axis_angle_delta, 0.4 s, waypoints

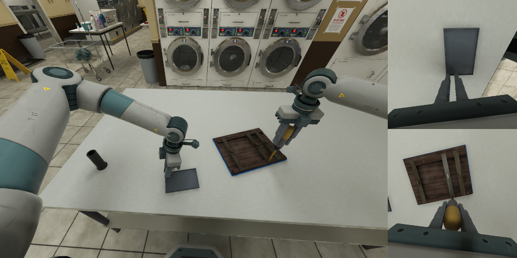R 548 -342 169, 0 0 -100, -1 -100 0, 35. L 449 140 41, -8 23 -97, -94 -34 0, 14. Base. Camera 137 3 621, 72 4 -70, 5 -100 0

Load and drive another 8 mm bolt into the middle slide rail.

right position: 0.0 0.0 -0.5; rotation: 0.42 -0.30 -0.86 0.4; gripper: 2.5
left position: 0.0 -0.1 0.1
base: 0.0 0.0 0.0
